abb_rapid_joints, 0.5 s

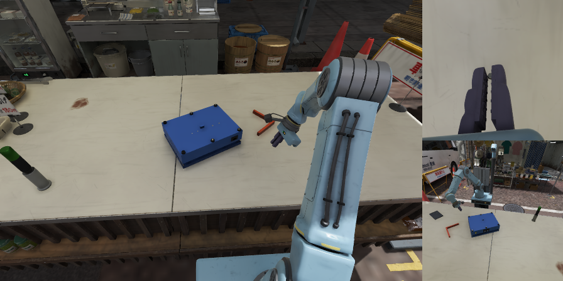R joints 20 43 0 94 8 69 26, 566 -106 98, -7 43 -90, 99 14 -1, 6. Torso joints 459. Base. Camera 20 180 688, 69 -4 -72, -6 -100 0
MoveAbsJ [20.4,42.9,0.4,94.1,7.7,69.5,26.1], vmax, fine, tool0;
g_MoveTo 6.0;
Set_torso [458.8];
Set_base [0.0,0.0,0.0];

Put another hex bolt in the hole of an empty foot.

MoveAbsJ [17.2,44.4,10.1,94.5,6.4,80.5,17.7], vmax, fine, tool0;
g_MoveTo 0.2;
Set_base [0.0,0.1,0.0];
